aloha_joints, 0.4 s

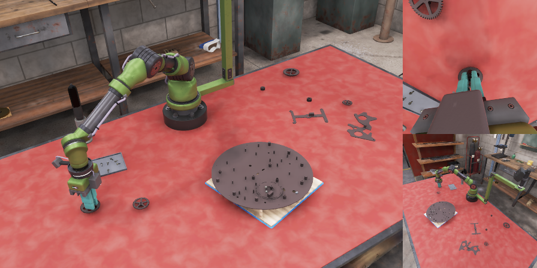R joints 43 55 -29 72 8 70 -140, 265 -463 21, 0 -1 -100, 71 -70 1, 10. Camera 1238 -579 917, -72 37 -59, 50 87 -6
[0.758, 0.956, -0.504, 1.264, 0.138, 1.215, -2.442, 0.11]

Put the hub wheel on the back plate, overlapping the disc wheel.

[0.676, 0.814, -0.520, 1.365, 0.073, 1.257, -2.431, 0.00]
